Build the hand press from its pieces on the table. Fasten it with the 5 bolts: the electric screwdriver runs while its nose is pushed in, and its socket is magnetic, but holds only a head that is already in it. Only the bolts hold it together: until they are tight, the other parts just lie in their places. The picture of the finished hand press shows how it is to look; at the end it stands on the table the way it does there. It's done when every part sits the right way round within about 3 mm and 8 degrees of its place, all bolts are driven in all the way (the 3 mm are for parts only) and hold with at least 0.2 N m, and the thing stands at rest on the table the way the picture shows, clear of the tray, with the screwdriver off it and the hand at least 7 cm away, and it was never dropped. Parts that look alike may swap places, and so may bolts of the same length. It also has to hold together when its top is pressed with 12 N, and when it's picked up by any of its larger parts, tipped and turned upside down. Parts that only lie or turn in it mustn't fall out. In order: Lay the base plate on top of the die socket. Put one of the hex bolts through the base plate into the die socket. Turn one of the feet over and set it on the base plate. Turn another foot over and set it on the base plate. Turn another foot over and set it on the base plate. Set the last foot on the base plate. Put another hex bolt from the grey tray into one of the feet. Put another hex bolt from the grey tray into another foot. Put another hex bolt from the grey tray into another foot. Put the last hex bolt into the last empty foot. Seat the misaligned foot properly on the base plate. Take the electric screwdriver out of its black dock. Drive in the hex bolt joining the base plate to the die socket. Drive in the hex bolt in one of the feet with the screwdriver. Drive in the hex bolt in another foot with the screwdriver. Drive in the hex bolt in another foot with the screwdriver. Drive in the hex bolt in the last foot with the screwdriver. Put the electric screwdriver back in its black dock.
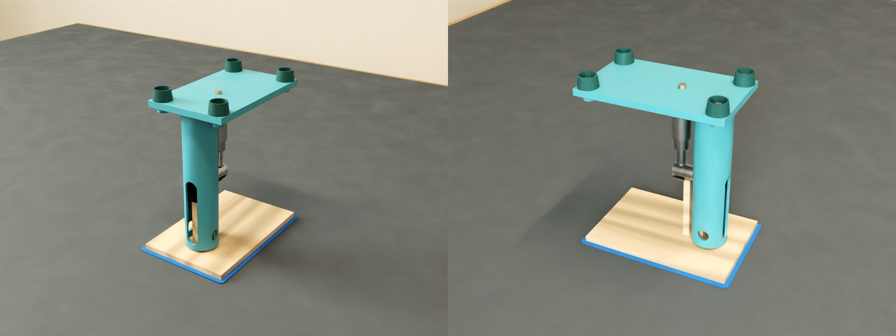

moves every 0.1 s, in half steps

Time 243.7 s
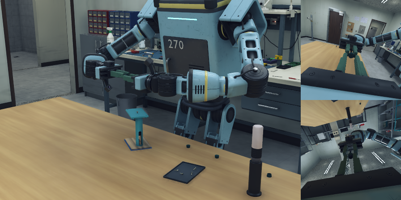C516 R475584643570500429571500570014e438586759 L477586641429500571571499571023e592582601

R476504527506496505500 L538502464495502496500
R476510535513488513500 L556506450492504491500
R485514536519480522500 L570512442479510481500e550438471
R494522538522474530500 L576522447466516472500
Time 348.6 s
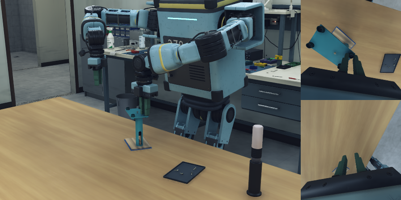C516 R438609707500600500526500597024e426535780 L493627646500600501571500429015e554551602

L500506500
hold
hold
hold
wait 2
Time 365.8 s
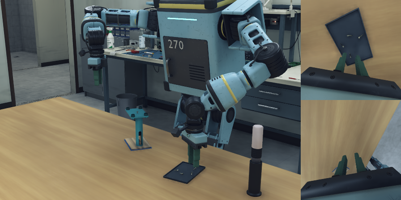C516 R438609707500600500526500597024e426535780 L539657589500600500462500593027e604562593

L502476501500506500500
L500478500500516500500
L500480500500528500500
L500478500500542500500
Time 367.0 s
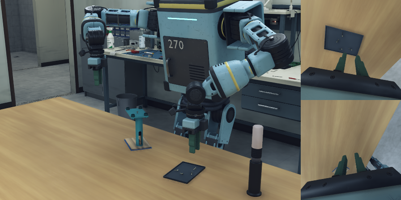C516 R438609707500600500526500597024e426535780 L539644590500600500556500583027e608554592

L502484501500556500500
L502484501500554500500e501484498
L503484502501556498500
L503484502501556498500
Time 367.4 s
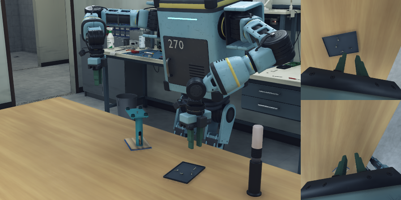C516 R438609707500600500526500597024e426535780 L540640590500600500585500553027e609551592

L503488502500554500500
L503490502500554500500
L505498504500556500500
L505506504500556500500
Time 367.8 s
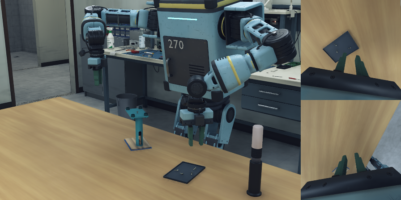C516 R438609707500600500526500597024e426535780 L541639591500600500599500514027e610550592

L503514502500556500500
L502516501500556500500e493498500
L502518501500556500500
L502518501500554500500
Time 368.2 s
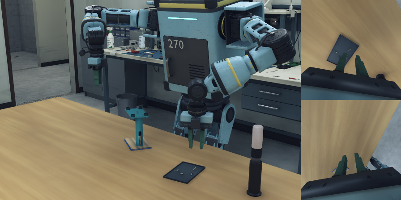C516 R438609707500600500526500597024e426534780 L541643591500600500596500472027e609550592

L503524502501554498500
L502522501500554500500
L503522500500548500500
L503522500500538500500
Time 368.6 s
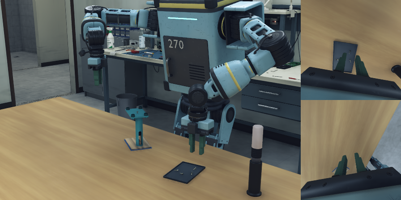C516 R438609707500600500526500597024e426535780 L542648591500600500579500439027e608552592

L502528501500526500500
L502538501
L500542500
L499540502
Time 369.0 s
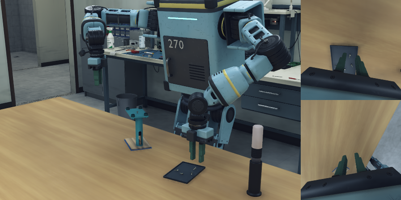C516 R438609707500600500526500597024e426535780 L542656592500600500574500433027e605556592

L497530500e486510499
L500514500
hold
hold
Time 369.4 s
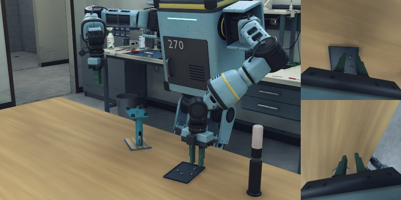C516 R438609707500600500526500597024e426535780 L542658592500600500574500433027e603557592

hold
hold
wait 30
L500500500500500500496
L500502500
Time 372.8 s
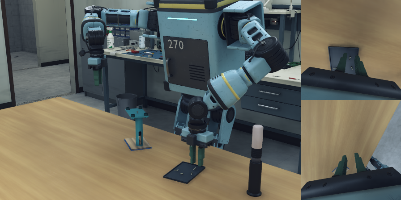C516 R438609707500600500526500597024e426535780 L542658592500600500574500433024e603557592

L498504499500500500495
L498506499
L500506500500500500495
L500506500
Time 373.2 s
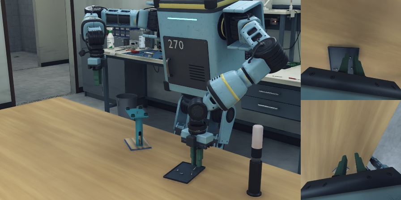C516 R438609707500600500526500597024e426535780 L542660592500600500574500433014e603558592

L500506500
L500506500
L501508498
L501510498
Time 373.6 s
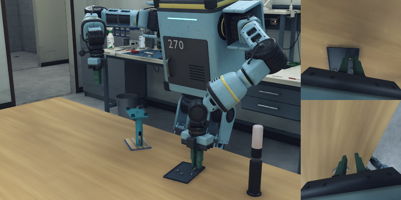C516 R438609707500600500526500597024e426535780 L542661591500600500574500433014e602558592

L500508500
L499508502
L499506502
L500504500
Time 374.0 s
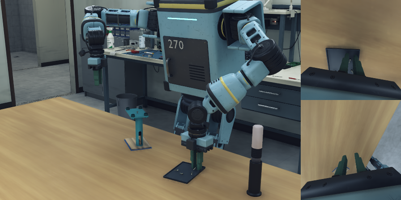C516 R438609707500600500526500597024e426535780 L542663592500600500574500433014e602559592

L500502500500500500486
hold
hold
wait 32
L501500498
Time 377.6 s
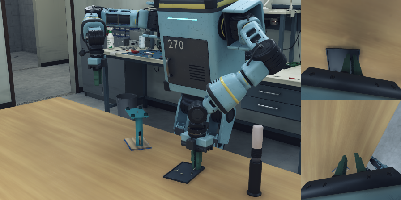C516 R438609707500600500526500597024e426535780 L542663592500600500574500433006e602559592

L501486498
L502468501
L498442506506496495500
L494422511514490488500
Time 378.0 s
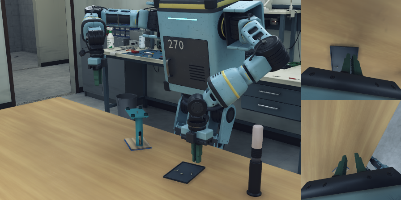C516 R438609707500600500526500597024e426535780 L542654592503600503576500434006e604556592

L487412523525484481500
L479410537532478474500
L472414546539476472500e451476495
L469422550544474473500
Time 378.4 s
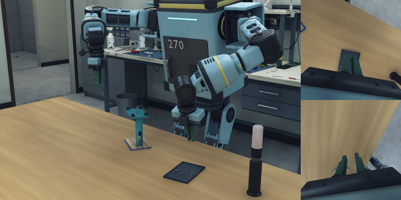C516 R438609707500600500526500597024e426535780 L538637599515596525584501446006e598550590

L467432553545474474500
L464438553547474475500
L461442554547474478500
L460446555547472481500
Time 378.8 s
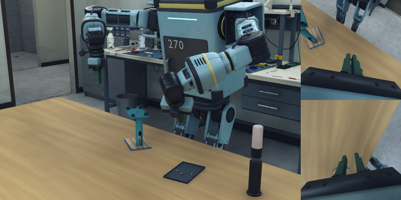C516 R438609707500600500526500597024e426535780 L529621612522575563594501466006e588551591

L458448558548472484500
L454450560548474487500
L448456564549474489500e473526509
L441462570549474492500
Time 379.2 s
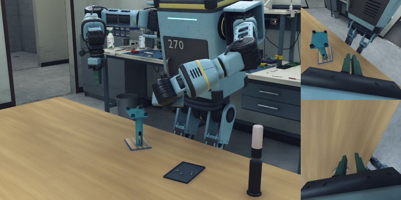C516 R438609707500600500526500597024e426535780 L518611625513545588599501485006e582556593

L434478576546474495500
L436498577541478496500
L446524567528484499500
L456542554516490499500
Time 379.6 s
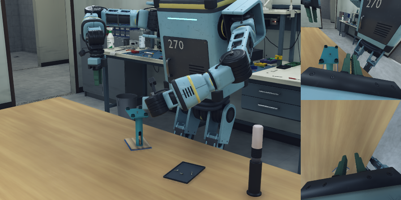C516 R438609707500600500526500597024e426535780 L505612640501521598600501499006e575568597

L471542538e470528522
L480530525502498501500
L491516511
hold
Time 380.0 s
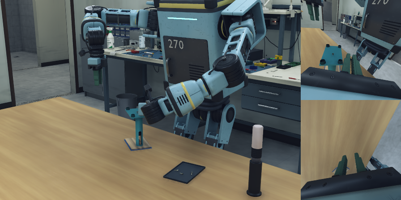C516 R438609707500600500526500597024e426535780 L502617645500519598600501500006e570572601

hold
L500500500
hold
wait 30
L487502507
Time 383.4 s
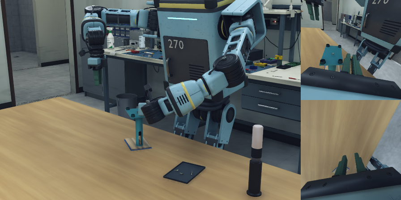C516 R438609707500600500526500597024e426535780 L502618645499519598600501500006e570572601

L472502514
L467504517
L468508516
L479516511
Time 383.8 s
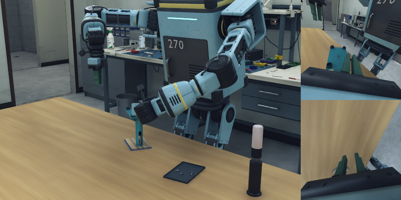C516 R438609707500600500526500597024e426535780 L495619648500519598600501500006e564574604

L492520504
L500514500
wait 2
L500500500
hold
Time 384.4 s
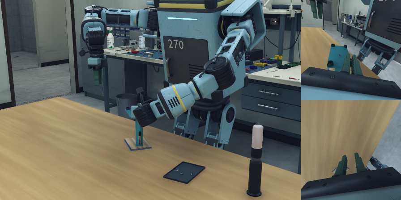C516 R438609707500600500526500597024e426535780 L494621648499519598600501500006e562576606

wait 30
L500502500
L500504500
L500506500
L500506500
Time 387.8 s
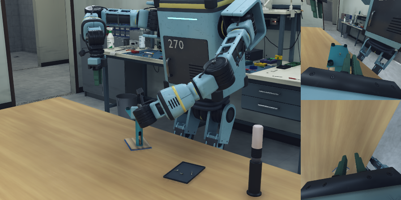C516 R438609707500600500526500597024e426535780 L494622648499519598600501500006e562576606

L500504500
L500504500
L500504500
hold
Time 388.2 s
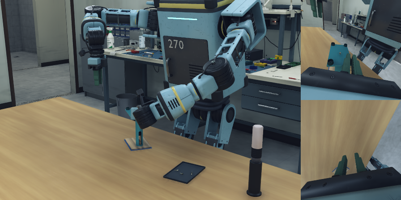C516 R438609707500600500526500597024e426535780 L494623648500519598600501500006e562577607

hold
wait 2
L500500500500500500514
L498500499500500500507
hold
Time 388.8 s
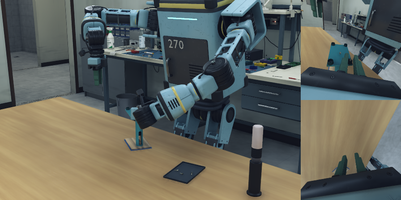C516 R438609707500600500526500597024e426535780 L494623648500519598600501500013e562577607

hold
hold
hold
hold
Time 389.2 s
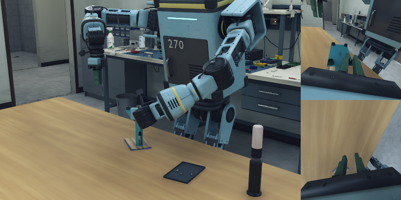C516 R438609707500600500526500597024e426535780 L494623648500519598600501500013e562577607

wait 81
L500498500
L500490500
L501482496
L501478483
